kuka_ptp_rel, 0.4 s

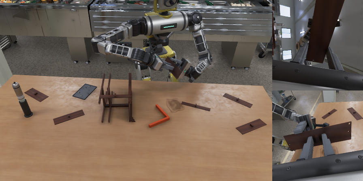R joints 86 63 -81 99 141 -62 -65, 448 -146 270, 0 87 -49, 100 -1 0, 24. L joints 30 11 -48 91 150 -41 165, 404 -125 258, 0 -87 50, 0 50 87, 48. Torso joints 360. Base. Camera 1353 -636 888, -75 24 -61, 32 95 -1

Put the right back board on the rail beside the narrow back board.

R: PTP_REL {A1 -0.03, A2 -0.01, A3 0.00, A4 0.07, A5 -0.04, A6 0.07, A7 0.04}
R: GRIP(0.0)
L: GRIP(37.7)
